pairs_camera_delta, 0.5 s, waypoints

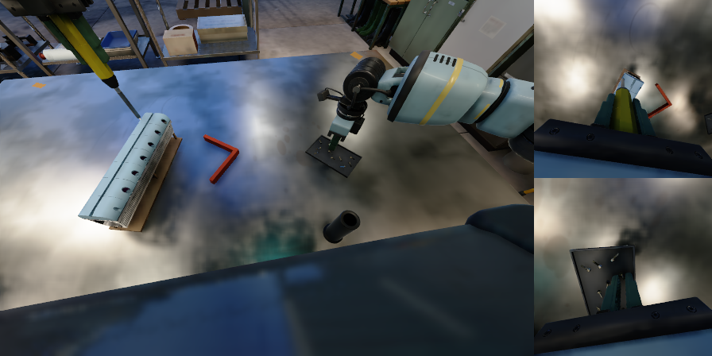R 214 -107 571, 0 52 85, 52 -72 45, 10. L -366 -256 373, 1 52 86, 99 -15 7, 30. Base. Camera 1207, 0 -52 -85

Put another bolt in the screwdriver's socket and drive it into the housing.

R: position x=+0 y=+1 z=+1 rotation rx=+0.0 ry=-0.1 rz=+0.0 | L: position x=+1 y=+1 z=+1 rotation rx=-0.3 ry=-0.1 rz=+0.1 grip=-29 | base forward=+0 left=+0 turn_left=+0.0
